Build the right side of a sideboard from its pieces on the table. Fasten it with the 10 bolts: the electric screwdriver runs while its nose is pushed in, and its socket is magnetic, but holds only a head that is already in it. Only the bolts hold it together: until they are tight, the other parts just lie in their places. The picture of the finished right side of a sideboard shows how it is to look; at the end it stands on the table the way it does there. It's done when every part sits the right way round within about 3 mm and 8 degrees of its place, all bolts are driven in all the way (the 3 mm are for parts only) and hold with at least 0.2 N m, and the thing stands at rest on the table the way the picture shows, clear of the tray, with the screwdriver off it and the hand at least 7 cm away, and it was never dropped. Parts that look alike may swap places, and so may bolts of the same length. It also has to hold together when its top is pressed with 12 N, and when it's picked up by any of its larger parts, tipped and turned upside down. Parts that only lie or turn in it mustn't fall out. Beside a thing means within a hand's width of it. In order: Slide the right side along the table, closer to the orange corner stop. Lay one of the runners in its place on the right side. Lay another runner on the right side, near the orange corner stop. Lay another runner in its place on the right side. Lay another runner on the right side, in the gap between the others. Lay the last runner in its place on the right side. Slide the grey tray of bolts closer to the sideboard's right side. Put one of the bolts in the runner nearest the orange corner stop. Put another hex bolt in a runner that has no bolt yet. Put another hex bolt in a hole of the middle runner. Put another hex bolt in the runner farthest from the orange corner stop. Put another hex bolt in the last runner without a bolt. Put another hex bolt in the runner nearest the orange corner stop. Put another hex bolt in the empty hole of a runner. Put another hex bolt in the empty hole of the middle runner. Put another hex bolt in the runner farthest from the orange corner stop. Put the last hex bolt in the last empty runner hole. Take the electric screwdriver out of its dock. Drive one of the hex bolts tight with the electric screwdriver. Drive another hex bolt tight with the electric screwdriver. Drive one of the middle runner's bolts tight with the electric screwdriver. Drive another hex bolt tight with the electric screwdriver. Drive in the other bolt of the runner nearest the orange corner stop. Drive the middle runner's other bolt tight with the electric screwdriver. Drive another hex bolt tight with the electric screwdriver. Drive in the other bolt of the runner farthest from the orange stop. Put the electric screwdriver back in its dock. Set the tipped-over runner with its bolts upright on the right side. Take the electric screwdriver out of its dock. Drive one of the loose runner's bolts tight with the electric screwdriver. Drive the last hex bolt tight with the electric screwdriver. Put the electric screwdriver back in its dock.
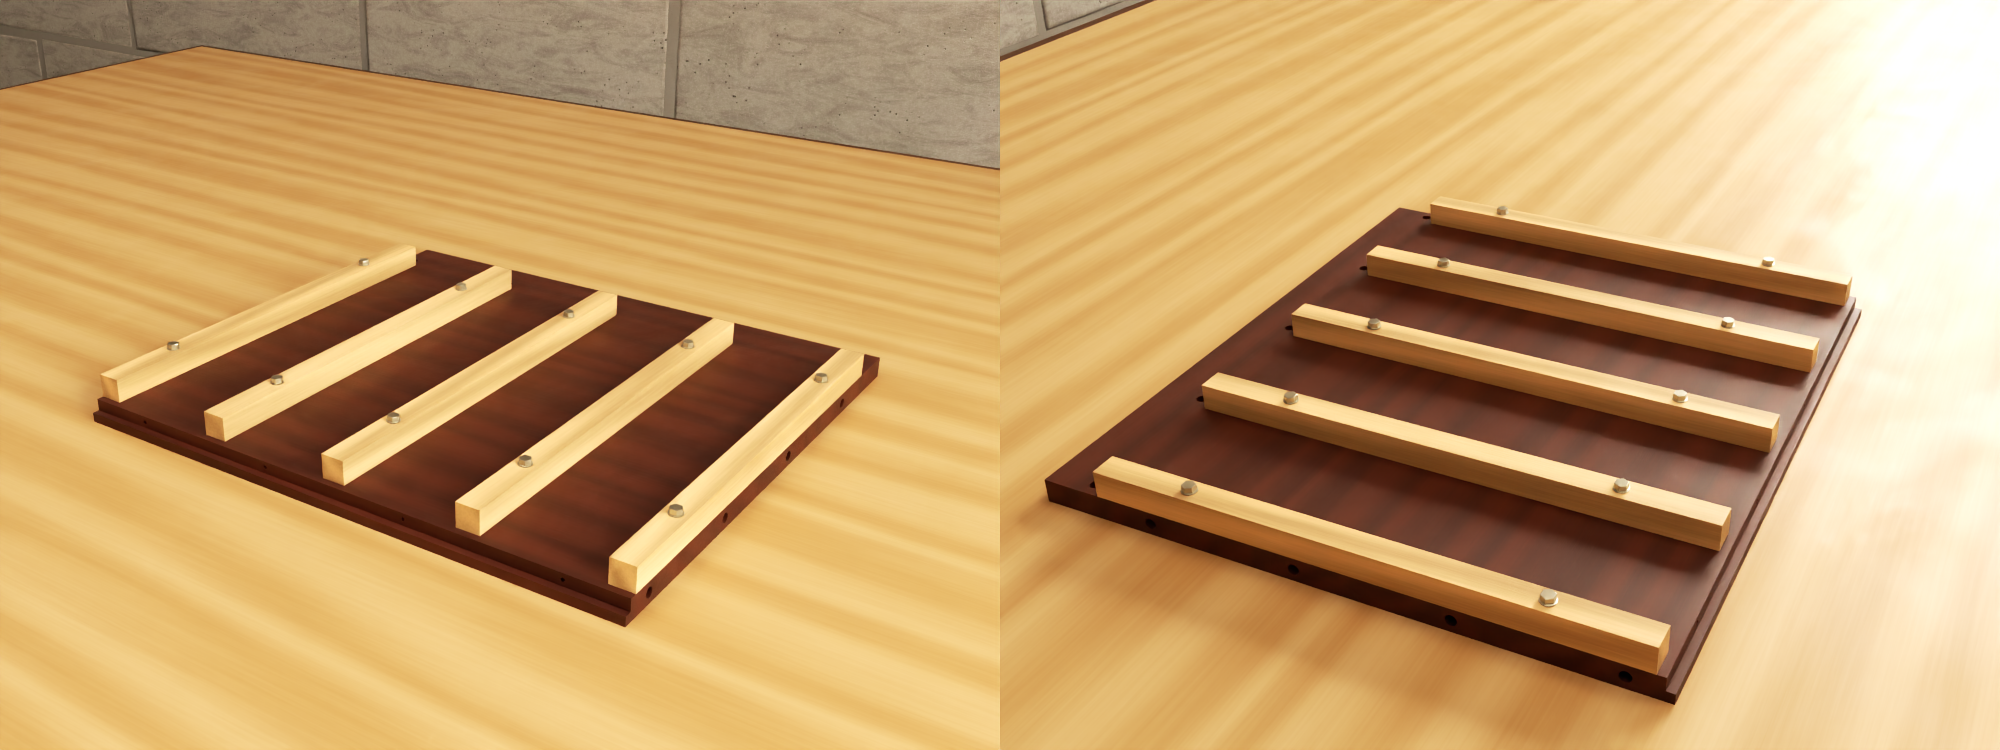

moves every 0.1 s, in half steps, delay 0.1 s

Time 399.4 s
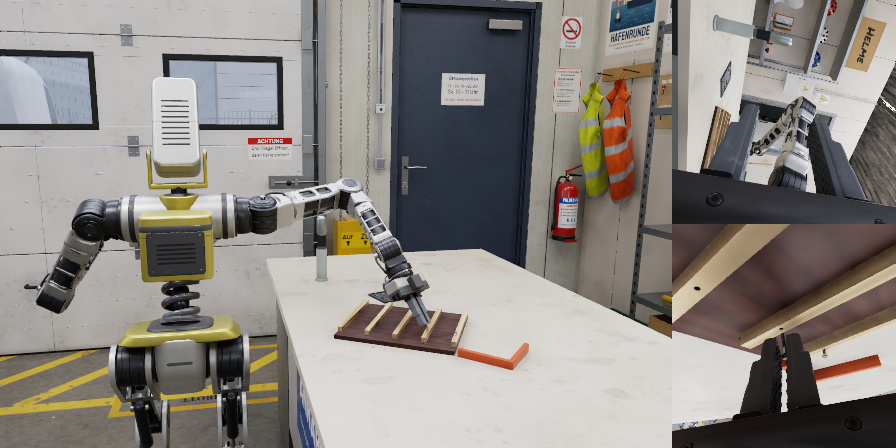C511 R561630583541579455574500568006e510556666 L362588692598500522500400500040e300624618

R498504499
R500504500
R500504500
hold
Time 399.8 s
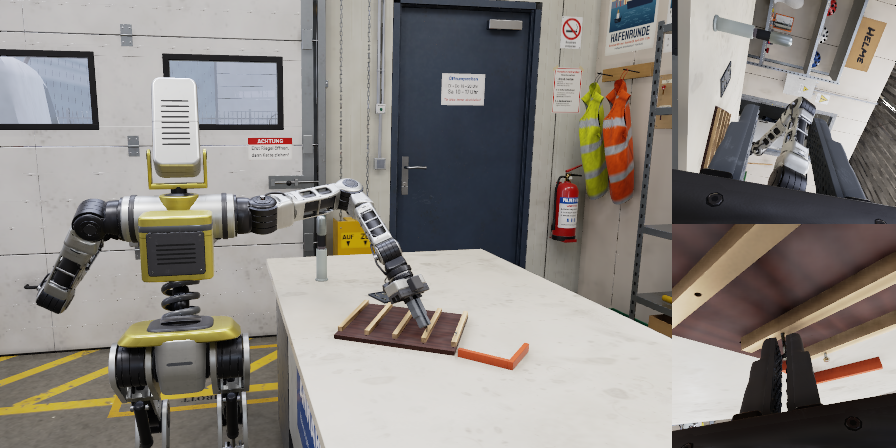C511 R561631583541579455574500568006e510556666 L362588692598500522500400500040e300624618

R500502500
R500504500
R500504500
R500502500
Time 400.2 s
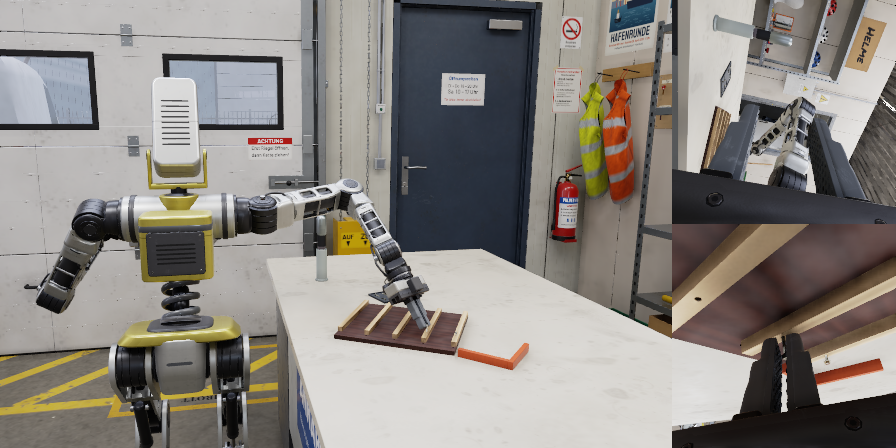C511 R560632583541579455574500568006e510556666 L362588692598500522500400500040e300624618

R500502500
R500502500
hold
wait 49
R500500500500500500514
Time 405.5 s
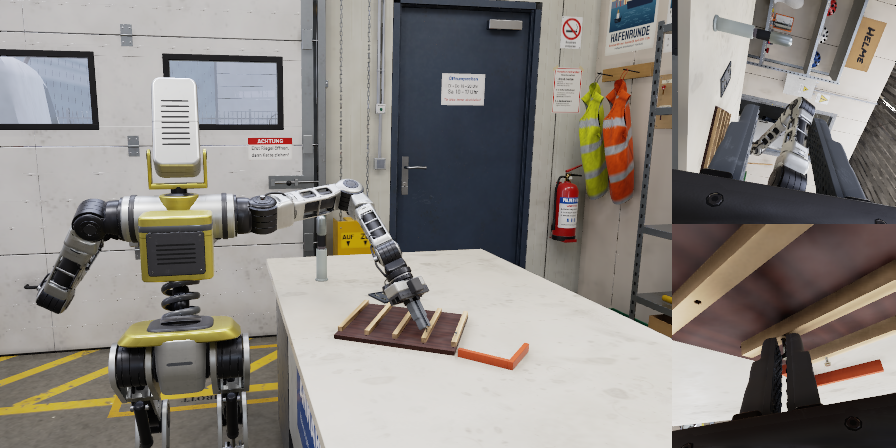C511 R560633583541579455574500568006e510557666 L362588692598500522500400500040e300624618

R500500500500500500507
hold
hold
hold
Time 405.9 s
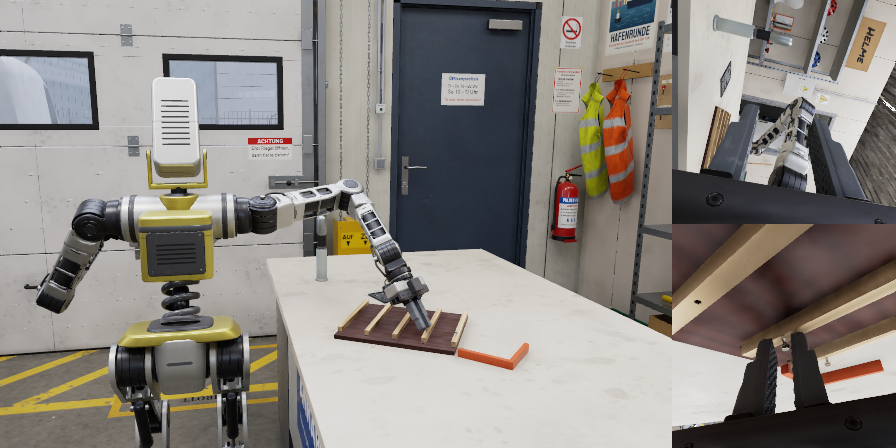C511 R560633583541579455574500568013e510557666 L362588692598500522500400500040e300624618

R500496500
R500488500
R499476502
R499466504503500500500
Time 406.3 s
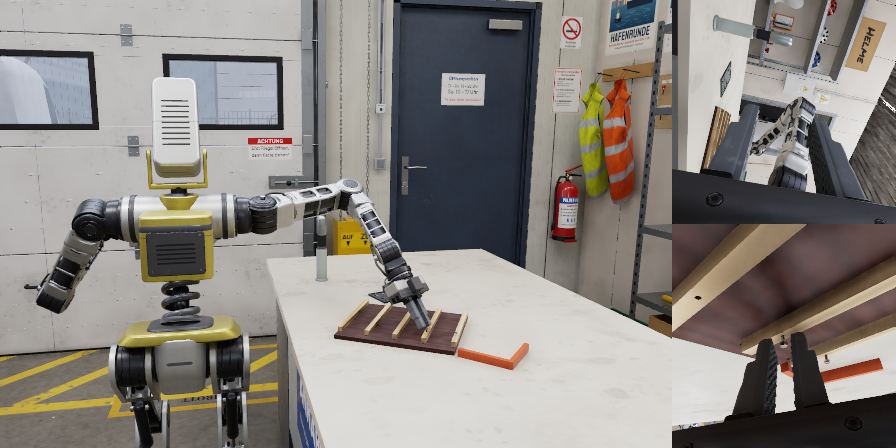C511 R560631583541579455574500568013e510556666 L362588692598500522500400500040e300624618

R499460514506500502500
R497458529511502509505
R498462544517502514500
R496468559522502518500
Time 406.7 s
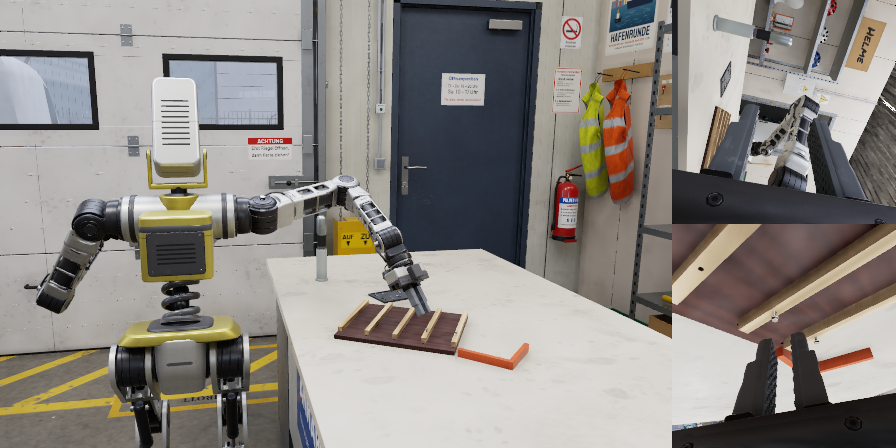C511 R560623586539582458574499567015e507553669 L362588692598500522500400500040e300624618

R494476567525502520500
R492482573528502523505
R492486576530504524500
R492488576528504523500
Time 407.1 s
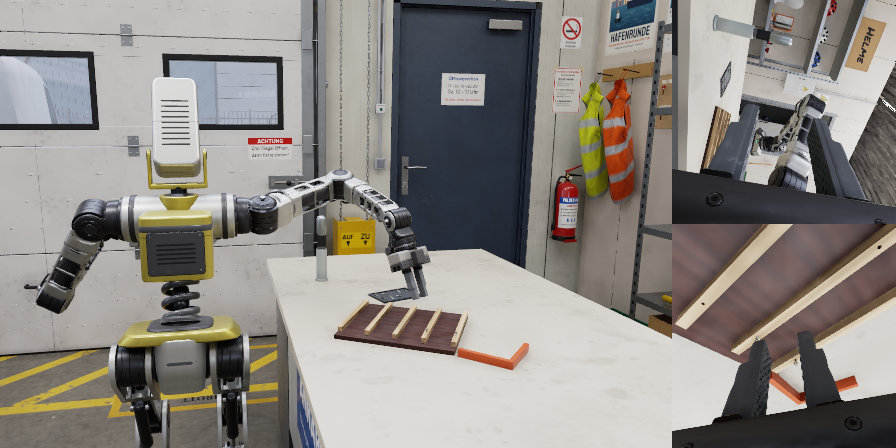C511 R559617601525593474575498566023e504549672 L362588692598500522500400500040e300624618

R493490579528502523500
R493492579530502524500
R492494576530502524500
R492498576528502523504
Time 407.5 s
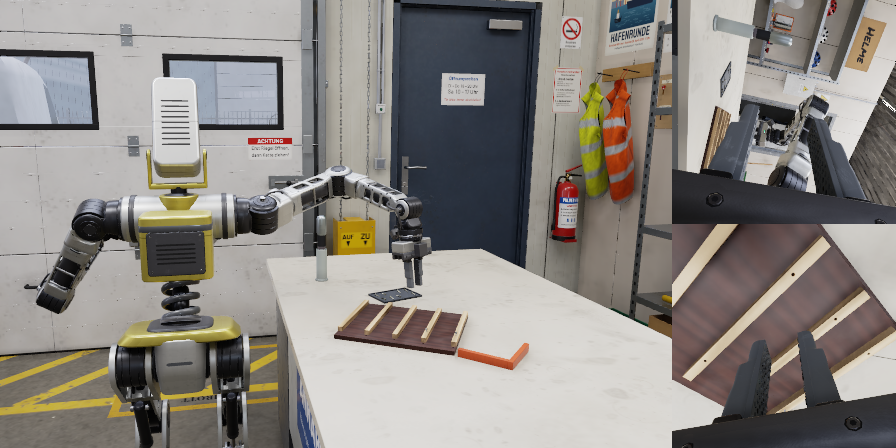C511 R557614618507600495577498563023e503546671 L362588692598500522500400500040e300624618

R491502578528504523500
R493504579531504522500e511486480
R494508577531502522500
R495512576528502523500
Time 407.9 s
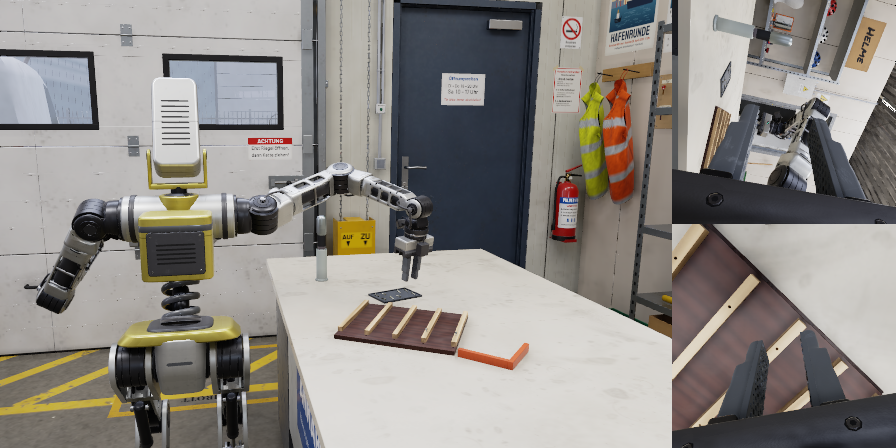C511 R555614635490598517579498561027e505543668 L362588692598500522500400500040e300624618

R495514576528504523500
R492516576531504522505
R492520576531502522500
R494522575528502523500
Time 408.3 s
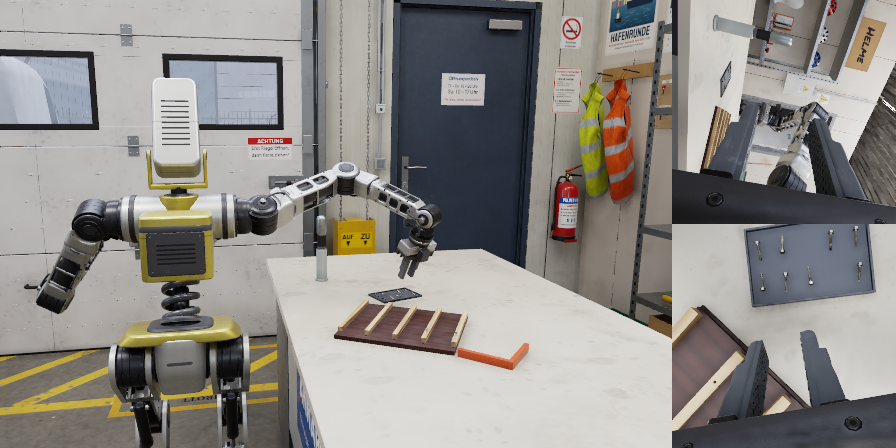C511 R554618652474589538581499558029e509544663 L362588692598500522500400500040e300624618

R494528567525502520500
R497532557521504515500
R498534540515504510500
R500534526509502508500
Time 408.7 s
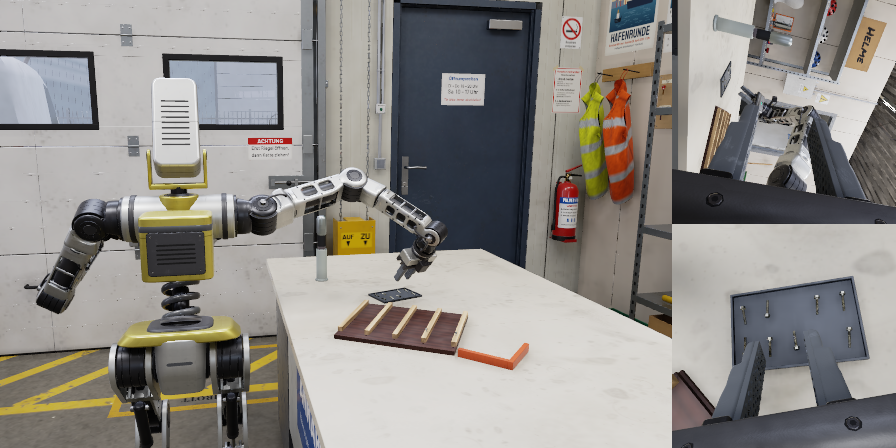C511 R553624667462575555582500557032e513548658 L362588692598500522500400500040e300624618

R500528513505500504500
R497520503
R498510499
hold
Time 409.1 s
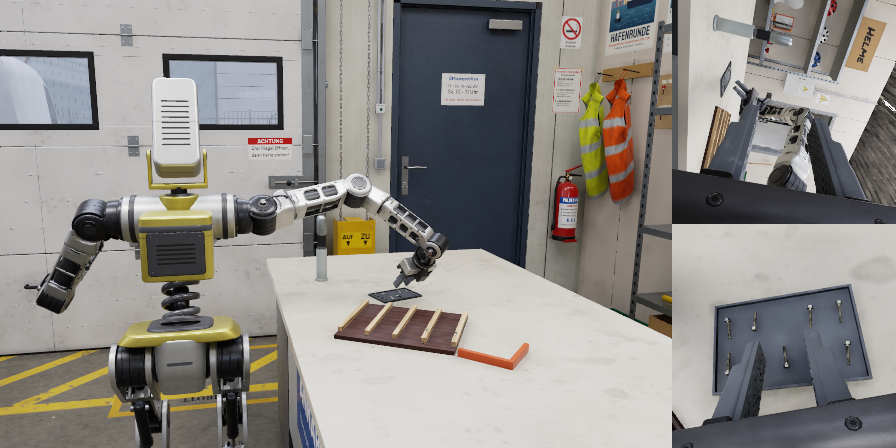C511 R552629671460571558582500557032e516552655 L362588692598500522500400500040e300624618

hold
R500500500
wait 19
R500502500500500500483
R498510499
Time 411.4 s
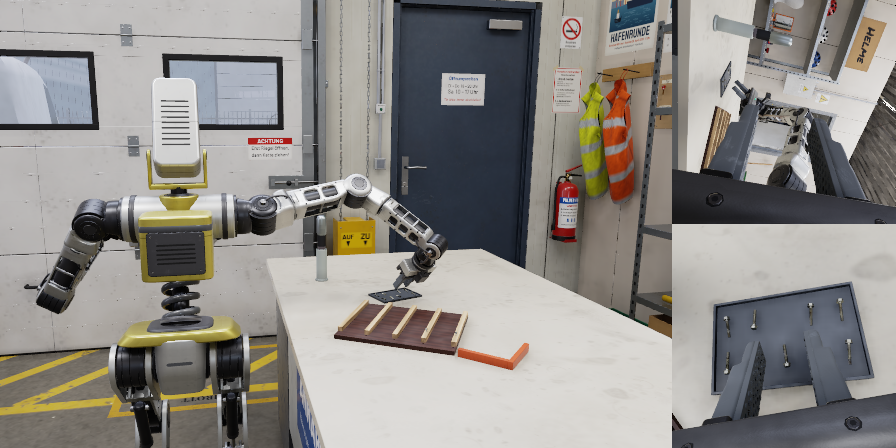C511 R552630671460571558583500556032e516552655 L362588692598500522500400500040e300624618

R497518497
R497524497
R498526499
R498524499
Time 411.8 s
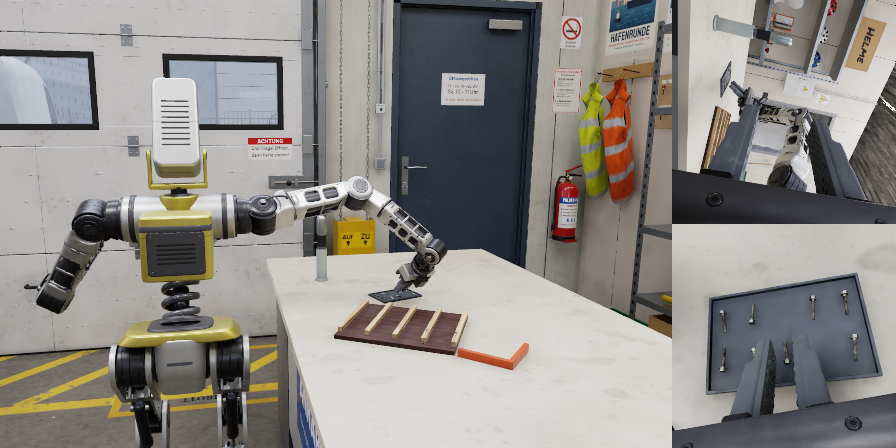C511 R552635671460571558582500557015e517554654 L362588692598500522500400500040e300624618

R498520499
R498512499
R500508500
hold
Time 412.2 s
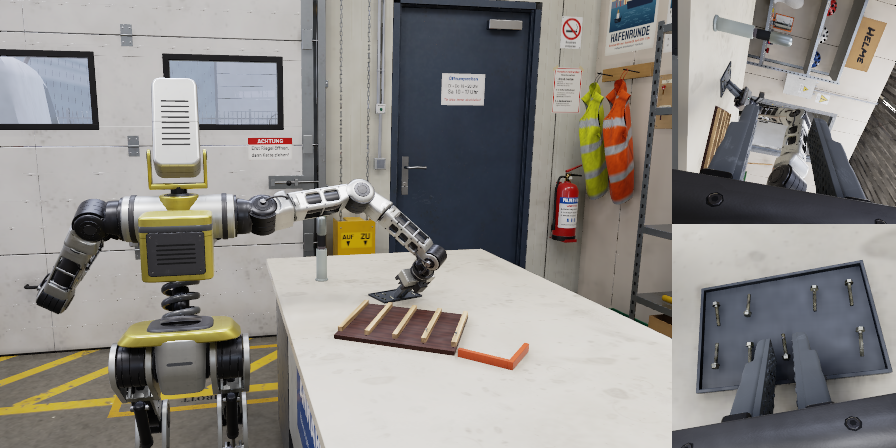C511 R551638670460571558582500557015e518556653 L362588692598500522500400500040e300624618

hold
R500504500500500500485
hold
hold
